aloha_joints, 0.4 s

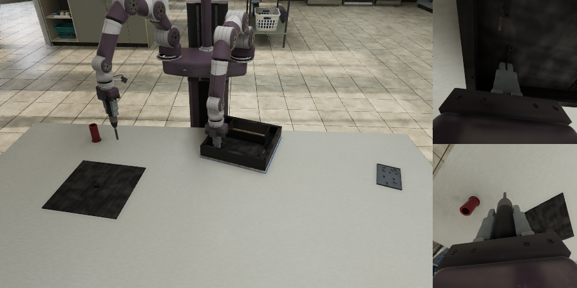R joints 30 31 29 87 0 33 0, 420 -398 193, 0 0 -100, 50 86 0, 35. L joints -16 52 36 73 -6 21 2, 448 85 42, -2 4 -100, 34 94 3, 2. Torso joints 778. Base. Camera 1647 147 877, -82 -5 -56, -6 100 0
[-0.281, 0.905, 0.624, 1.282, -0.104, 0.364, 0.033, 0.03, 0.526, 0.541, 0.511, 1.512, -0.002, 0.577, 0.004, 0.37, 0.778, 0.000, 0.000, 0.000]

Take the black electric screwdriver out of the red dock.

[-0.281, 0.913, 0.624, 1.276, -0.105, 0.359, 0.033, 0.04, 0.525, 0.538, 0.510, 1.513, -0.002, 0.579, 0.005, 0.26, 0.778, 0.000, 0.000, 0.000]
